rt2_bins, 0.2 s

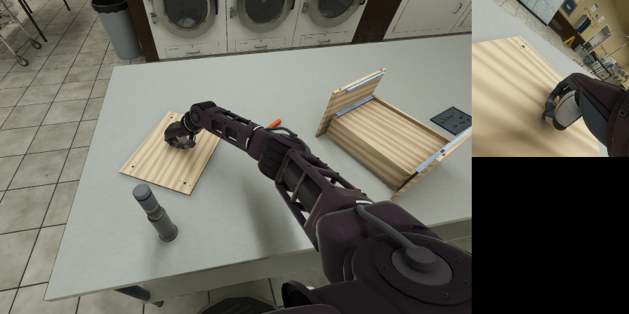R 648 -70 7, 8 7 -99, 70 70 10, 0, tips 15 32 89, 16 44 91, 5 38 53, -8 36 47, -18 36 43. Base. Head -26 51. Camera 119 -33 570, 56 -27 -78, -44 -90 0

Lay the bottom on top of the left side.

0 129 127 133 128 128 128 255 128 128 128 128 127 128 128 128 128 128 128 128 128 128 128 128 128 128 128 128
